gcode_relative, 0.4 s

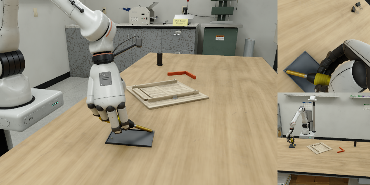R 605 -113 826, -1 39 -92, 34 -86 -37, 25, tips 20 43 176, 33 90 178, 9 89 177, -14 61 79, -32 60 72. Base. Camera 858 -742 1167, -28 90 -34, 96 29 -1

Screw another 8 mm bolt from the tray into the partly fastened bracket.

G91 G1 X-2.4 Y3.2 Z-2.6 A0.7 B-0.8 C-1.6 S10.1
M100 (thumb) 1.1 -0.2 -0.9
